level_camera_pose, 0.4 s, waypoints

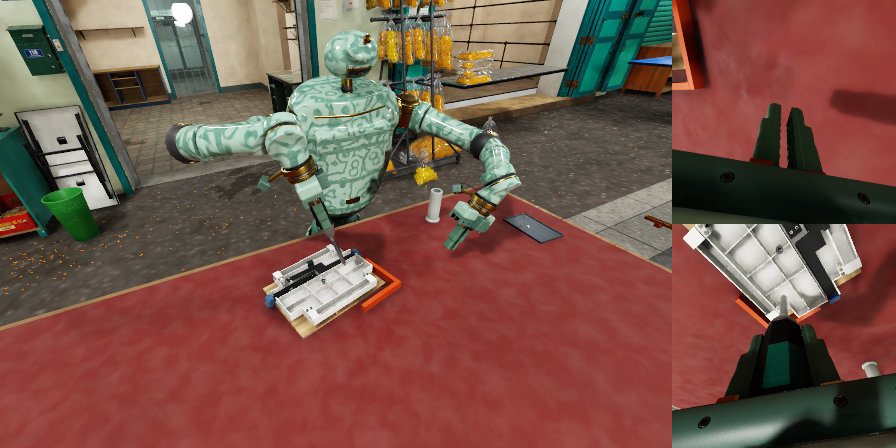R -46 379 591, 30 95 5, -25 3 97, 33. L 297 533 676, -47 88 -8, 83 48 29, 8. Base. Camera 598, -3 55 83, 100 5 0
R488595398530595505475503597033 L574633419453588492583548529008 B500500500

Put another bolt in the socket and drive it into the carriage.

R476594398516599503475501597000 L587634426460591493589537473009
